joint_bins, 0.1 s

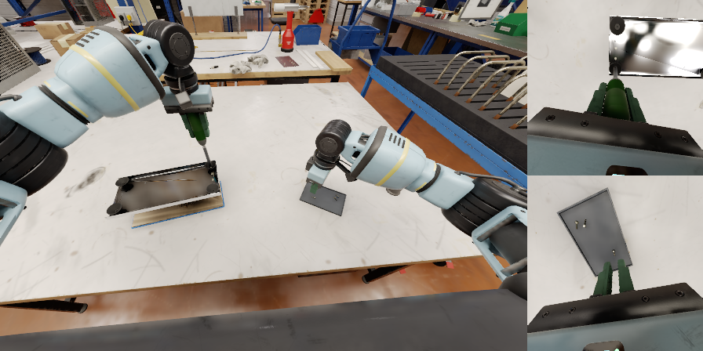R joints 91 37 -69 93 69 -95 0, 537 -206 60, 0 0 -100, -78 62 0, 12. L joints 118 18 -76 62 84 -103 43, 631 145 236, 0 -1 -100, 0 100 -1, 31. Torso joints 397. Base. Camera 195 -6 537, 65 -5 -76, -8 -100 0

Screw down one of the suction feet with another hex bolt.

128 128 128 128 128 128 128 28 128 129 128 130 128 128 129 2 128 128 128 128
